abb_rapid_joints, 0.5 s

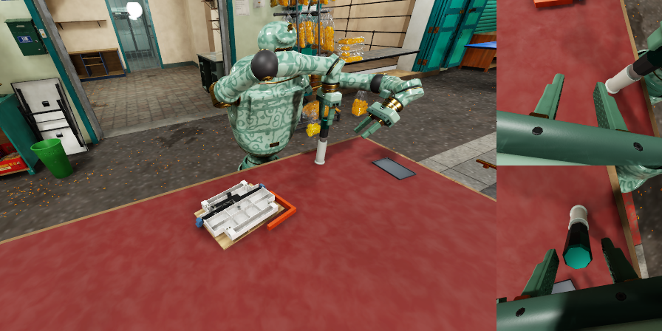R joints 135 -8 -96 92 147 -94 44, 377 122 216, 0 1 -100, -99 17 0, 56. L joints 100 54 -77 93 158 -95 142, 521 178 201, -18 -70 -69, -97 25 0, 39. Torso joints 198. Base. Camera 1079 -533 598, -77 32 -55, 41 91 -5
T_ROB_R: MoveAbsJ [134.6,-8.4,-96.3,91.9,147.3,-94.4,44.1], vmax, fine, tool0;
T_ROB_R: g_MoveTo 56.3;
T_ROB_L: MoveAbsJ [99.9,54.2,-77.3,93.5,158.5,-95.3,141.8], vmax, fine, tool0;
T_ROB_L: g_MoveTo 39.2;
Set_torso [198.2];
Set_base [0.0,0.0,0.0];

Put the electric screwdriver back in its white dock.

T_ROB_R: MoveAbsJ [138.2,-8.1,-94.0,88.6,153.3,-99.1,43.7], vmax, fine, tool0;
T_ROB_L: MoveAbsJ [99.8,54.2,-77.3,93.4,158.5,-95.3,141.7], vmax, fine, tool0;
Set_base [0.0,0.1,0.0];
